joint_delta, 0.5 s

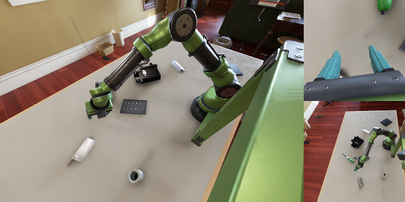R joints -31 45 30 87 -69 46 -79, 401 414 68, 44 17 -88, -31 -89 -33, 66. Camera 28 444 537, 38 -45 -81, -76 -65 0

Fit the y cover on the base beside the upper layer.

R378580468367425549360500
